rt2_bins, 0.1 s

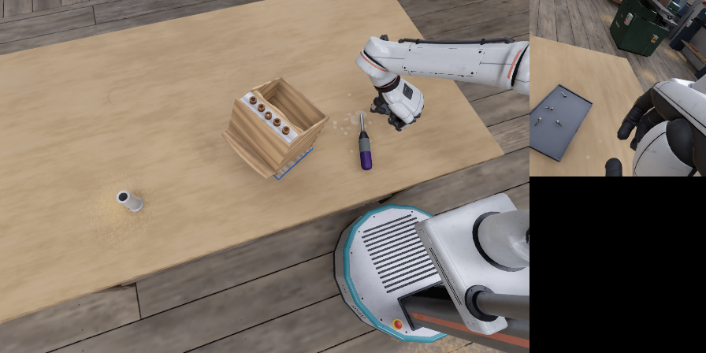R 535 129 79, 7 -7 -100, -61 -79 2, 18, tips 24 39 155, 24 93 156, 9 62 105, -14 57 94, -30 55 85. Base. Camera 198 706 838, 32 -14 -94, -32 -95 3

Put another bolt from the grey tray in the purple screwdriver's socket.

0 132 122 126 126 129 122 237 128 128 128 128 125 128 128 128 128 128 128 128 128 128 128 128 128 128
